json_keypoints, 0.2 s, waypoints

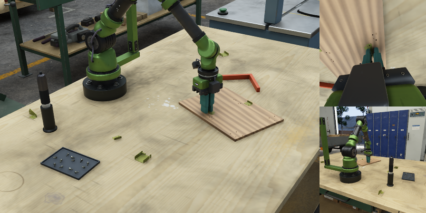R 419 70 784, 1 0 -100, -34 -94 0, 11. Camera 1064 -1059 1503, -53 70 -48, 80 59 -2
{"arm": {"points": [418.6, 69.6, 904.4, 424.6, 84.6, 784.4, 413.9, 55.2, 784.3]}}

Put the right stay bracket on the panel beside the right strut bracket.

{"arm": {"points": [418.6, 69.7, 911.4, 424.6, 84.6, 791.4, 413.8, 55.2, 791.3]}}
